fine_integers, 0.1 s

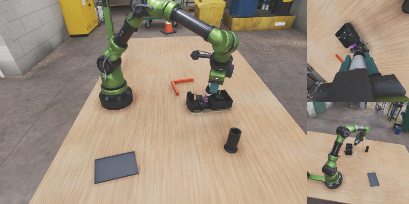R 447 -159 183, 8 41 -91, -30 -86 -41, 39. Camera 260 -793 579, -7 80 -60, 100 5 -5
44674,-15919,18313,-26819,4310,-148,3912

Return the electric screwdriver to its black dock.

45332,-17788,20738,-27335,4329,-425,2989
